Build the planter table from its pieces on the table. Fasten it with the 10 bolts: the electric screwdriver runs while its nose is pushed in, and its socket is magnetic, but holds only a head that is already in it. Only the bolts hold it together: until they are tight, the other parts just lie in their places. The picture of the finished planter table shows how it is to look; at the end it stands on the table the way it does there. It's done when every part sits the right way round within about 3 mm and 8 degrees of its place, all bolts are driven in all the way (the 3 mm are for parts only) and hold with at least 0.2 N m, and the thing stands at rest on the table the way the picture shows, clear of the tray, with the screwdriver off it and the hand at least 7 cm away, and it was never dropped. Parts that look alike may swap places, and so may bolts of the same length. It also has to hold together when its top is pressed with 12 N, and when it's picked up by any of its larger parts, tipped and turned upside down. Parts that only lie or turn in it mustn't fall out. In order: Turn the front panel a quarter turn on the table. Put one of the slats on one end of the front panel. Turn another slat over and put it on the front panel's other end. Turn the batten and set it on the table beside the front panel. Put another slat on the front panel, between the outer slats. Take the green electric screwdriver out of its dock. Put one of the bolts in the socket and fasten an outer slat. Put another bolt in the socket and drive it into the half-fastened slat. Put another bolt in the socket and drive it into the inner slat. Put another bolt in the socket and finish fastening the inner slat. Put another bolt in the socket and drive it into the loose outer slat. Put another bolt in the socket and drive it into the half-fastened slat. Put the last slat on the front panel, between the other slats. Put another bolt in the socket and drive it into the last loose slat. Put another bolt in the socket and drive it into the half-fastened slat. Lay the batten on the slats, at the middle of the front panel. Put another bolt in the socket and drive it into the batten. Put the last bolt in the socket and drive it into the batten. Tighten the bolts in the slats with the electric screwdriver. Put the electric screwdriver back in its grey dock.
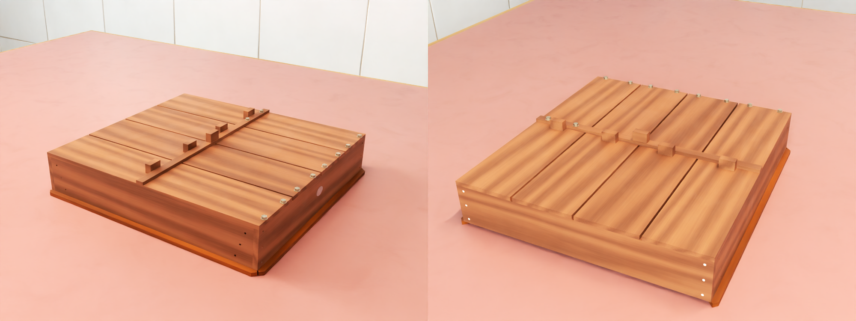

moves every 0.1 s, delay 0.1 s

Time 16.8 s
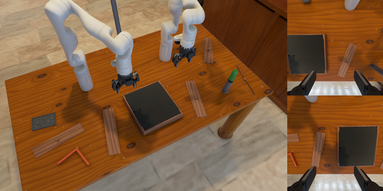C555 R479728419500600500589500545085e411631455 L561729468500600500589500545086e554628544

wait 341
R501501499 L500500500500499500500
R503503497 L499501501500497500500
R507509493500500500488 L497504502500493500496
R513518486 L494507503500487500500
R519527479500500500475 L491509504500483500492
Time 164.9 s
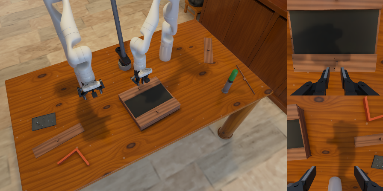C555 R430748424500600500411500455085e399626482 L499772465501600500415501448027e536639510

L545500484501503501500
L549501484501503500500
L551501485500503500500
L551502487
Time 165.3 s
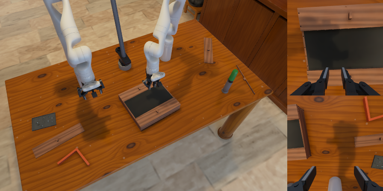C555 R430748424500600500411500455085e399626482 L518772458500600501413500452030e545639509

L553502489500502500500
L553502492500503500500
L553501496500502500500
L551501499500502500500e527501506
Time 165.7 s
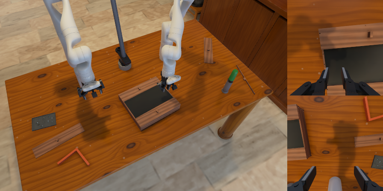C555 R430748424500600500411500455085e399626482 L541772454500600501411500455030e556639509

L552502503500502500500
L554501506500502500500
L554499509
L551493510500502500500
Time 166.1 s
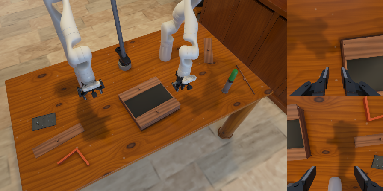C555 R430748424500600500411500455085e399626482 L564773455499600501409500458030e568639512

L548486511
L546479513499502499500
L544475517
L543472520500501500500
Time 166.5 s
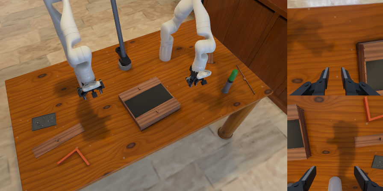C555 R430748424500600500411500455085e399626482 L585766461500600500408500461030e575638520

L541472521501502500500
L540472522501502500500
L537473523500502500500
L536474525500502500500
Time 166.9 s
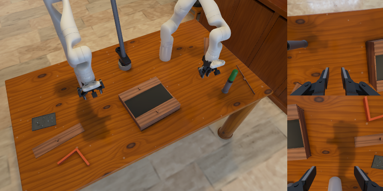C555 R430748424500600500411500455085e399626482 L603754470500600500407500463030e577634532

L535476526501502500500
L536478528501502500500
L537481532500502500500e505498518
L538486535500502500500
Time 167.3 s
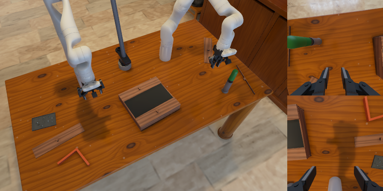C555 R430748424500600500411500455085e399626482 L618743482500600500406500466030e577632540

L539492537501503500500
L541497534501503500500
L544502529500503500500
L546505523500503501500
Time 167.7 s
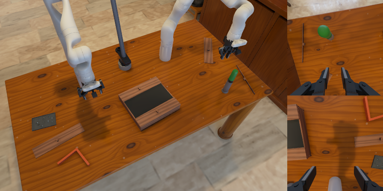C555 R430748424500600500411500455085e399626482 L636740497500600500405500470030e580633546

L548507518500503500500
L550511514501502500500
L551516512501502500500
L549521511500503500500
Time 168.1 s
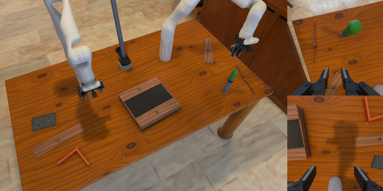C555 R430748424500600500411500455085e399626482 L657744504499600500403499474030e594638546

L548523511
L545525511500502499500
L544527511500503499500
L541531510
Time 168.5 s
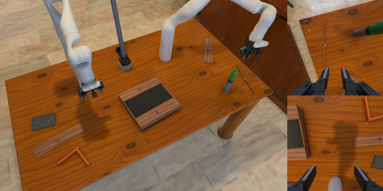C555 R430748424500600500411500455085e399626482 L678754509499600501402499478030e611649545

L535536508500502499500
L525539506
L514538503e518520502
L505530500
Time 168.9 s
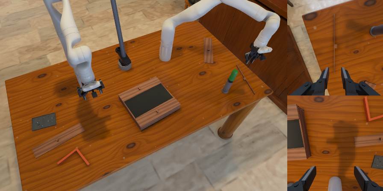C555 R430748424500600500411500455085e399626482 L691770512499600501402500480030e624662544

L500518499
L499508499
hold
hold
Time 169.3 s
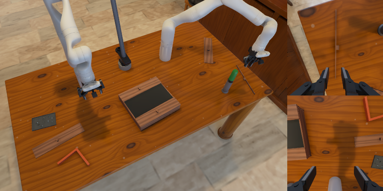C555 R430748424500600500411500455085e399626482 L692777512500600501402500480030e627665545

hold
L500499499
hold
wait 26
L500503500
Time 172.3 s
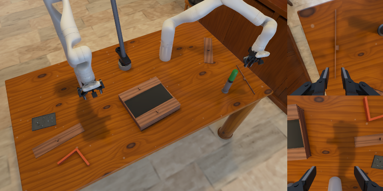C555 R430748424500600500411500455085e399626482 L691777512500600500402500480030e627665545

L500507500
L499517500
L499526499
L498533499
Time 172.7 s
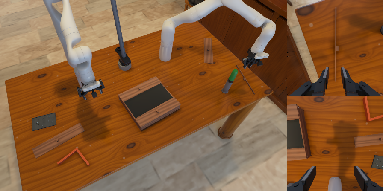C555 R430748424500600500411500455085e399626482 L691782512500600500402500480030e628666544

L499533499
L500528500
L500521500
L501514499
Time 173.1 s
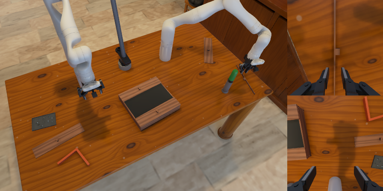C555 R430748424500600500411500455085e399626482 L691795512500600501402500480030e632672543

L501511499
L500508500
L500504501
hold
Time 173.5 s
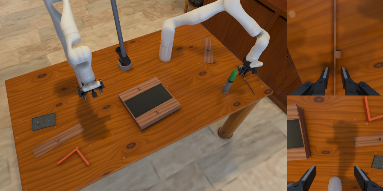C555 R430748424500600500411500455085e399626482 L691799511500600501402500480030e634675542

L500500500
L500500500500500500470
hold
hold
hold
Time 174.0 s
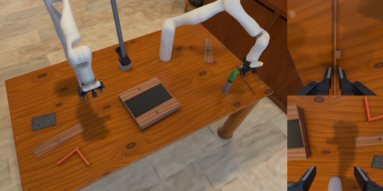C555 R430748424500600500411500455085e399626482 L691799511500600501402500480005e634675542

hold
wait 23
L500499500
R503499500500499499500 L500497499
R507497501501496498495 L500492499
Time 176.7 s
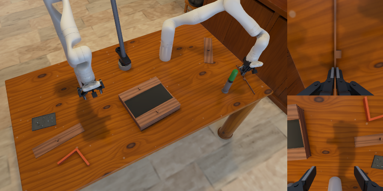C555 R430748424500600500411500454085e399626482 L691799511500600501402500480003e634675542

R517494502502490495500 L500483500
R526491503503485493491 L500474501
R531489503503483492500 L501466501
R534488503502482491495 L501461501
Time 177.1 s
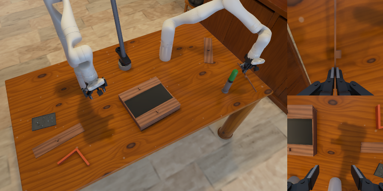C555 R438745424508600504420508440075e399626481 L691791512500600500402501480003e632671543

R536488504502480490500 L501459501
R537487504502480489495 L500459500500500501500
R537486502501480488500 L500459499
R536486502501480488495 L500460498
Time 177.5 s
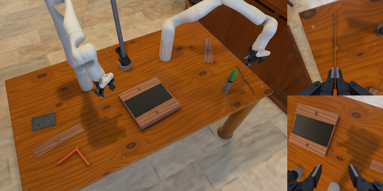C555 R454739426520597510443520420064e402627479 L691773512500600500402500480000e626664544

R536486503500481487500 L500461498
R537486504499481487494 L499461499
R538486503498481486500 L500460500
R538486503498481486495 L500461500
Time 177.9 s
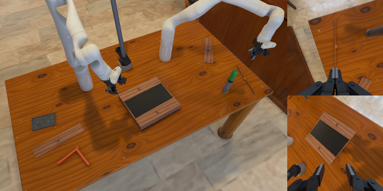C555 R470733427533593517474526407052e405627475 L691755511500600500402500481000e622659544

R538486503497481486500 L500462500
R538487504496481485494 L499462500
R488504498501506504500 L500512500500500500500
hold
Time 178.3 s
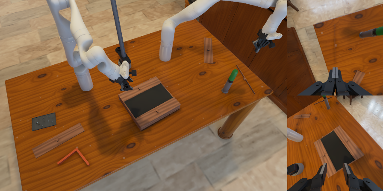C555 R485728428545586523504524403041e409628470 L691739511501600500402501481000e620657544

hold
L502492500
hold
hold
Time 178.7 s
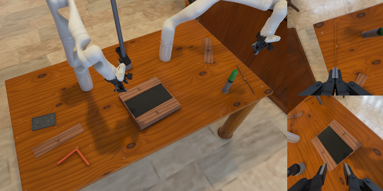C555 R477730427540590520489526404041e407627472 L692746511501600500402501481000e620657544

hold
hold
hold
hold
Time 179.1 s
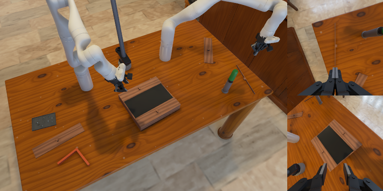C555 R477730427539590520489526404041e407627472 L691747511500600500402500481000e620658544

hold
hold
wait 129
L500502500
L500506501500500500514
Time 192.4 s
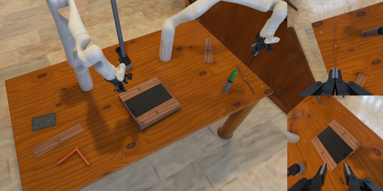C555 R477730427539590520489526404041e407627472 L691747511500600500402500481000e620658544

L500518501500500500508
L500530501500500500512
L500539500
L501542500500500500506
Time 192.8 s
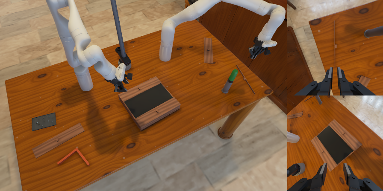C555 R477730427539590520489526404041e407627472 L691757511500600500402500481012e622659544

L501544500
L499546500500500500507
L499545499
L499544498500500500504
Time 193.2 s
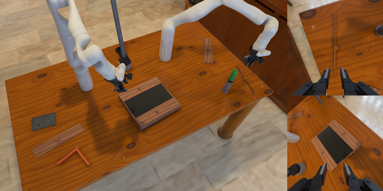C555 R477730427539590520489526404041e407627472 L691777511499600501402499480026e626664543

L498541499
L498537501
L500528501
L500520501
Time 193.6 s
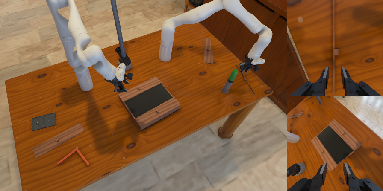C555 R477730427539590520489526404041e407627472 L691794511499600501402499480030e632672542

L501513501
L501511501
L501507500
hold
